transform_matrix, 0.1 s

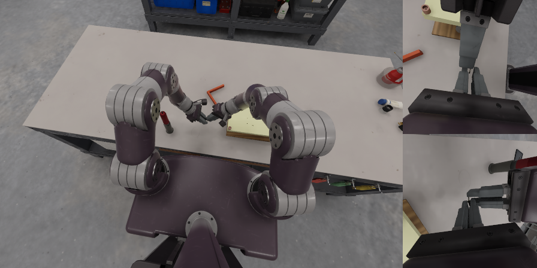R 444 33 127, -1 59 -81, 0 81 59, 6. L 434 60 110, -1 -59 -81, -100 0 1, 13. Base. Camera 2 10 928, 39 6 -92, 16 -99 0
right matrix: -1.000 0.000 -0.015 0.444 -0.009 0.809 0.588 0.033 0.012 0.588 -0.809 0.127; gripper: 0.006
left matrix: 0.001 -1.000 -0.006 0.434 -0.809 0.002 -0.587 0.060 0.587 0.005 -0.809 0.110; gripper: 0.013
base: 0.000 0.000 0.000

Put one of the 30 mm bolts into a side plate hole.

right matrix: -1.000 0.000 -0.013 0.444 -0.008 0.809 0.588 0.033 0.011 0.588 -0.809 0.127; gripper: 0.000
left matrix: -0.001 -1.000 -0.003 0.434 -0.810 0.002 -0.587 0.060 0.587 0.002 -0.810 0.110; gripper: 0.017
